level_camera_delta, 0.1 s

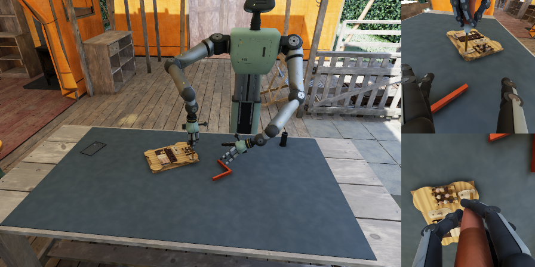R -57 845 1302, -3 100 0, 33 1 -94, 27, tips 0 -17 144, 23 -5 144, 0 28 148, -23 0 145. L 136 899 1283, -90 42 11, 12 0 99, 126, tips 0 76 145, 23 -102 130, 0 -74 147, -23 -102 129. Base. Camera 987, 0 52 86, 100 0 0

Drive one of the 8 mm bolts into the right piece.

R501503502501500499485t500503499i500501501m500491499r500504501 L500500500t500500500i500499498 B500500500
